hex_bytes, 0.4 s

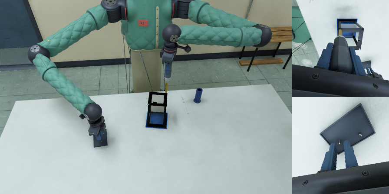R -266 1059 725, 0 100 0, 21 0 98, 17. L 113 747 922, 0 100 -1, -33 -1 -95, 32. Base. Camera 1114, 0 72 70, 100 1 0

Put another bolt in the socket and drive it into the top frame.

83D7D484A7F97FC85AD95800800800800800800D68800800800
